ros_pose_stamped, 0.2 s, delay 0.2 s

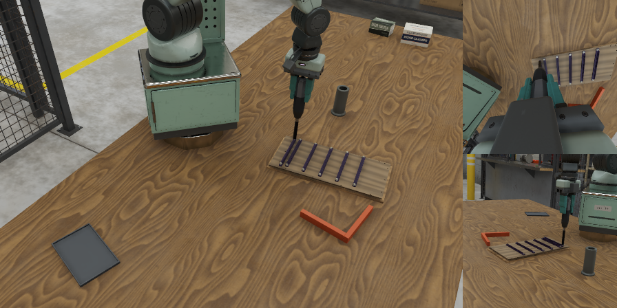R 140 287 176, -2 2 -100, 62 78 0, 30. Camera 1068 -148 809, -74 19 -65, 24 97 1
pose: {position: {x: 0.1405, y: 0.2867, z: 0.1755}, orientation: {x: -0.328, y: -0.944, z: -0.004, w: 0.015}}
gripper: {position: 0.0299}

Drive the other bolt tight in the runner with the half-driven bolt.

pose: {position: {x: 0.1414, y: 0.2866, z: 0.1699}, orientation: {x: -0.328, y: -0.944, z: -0.005, w: 0.014}}
gripper: {position: 0.0000}
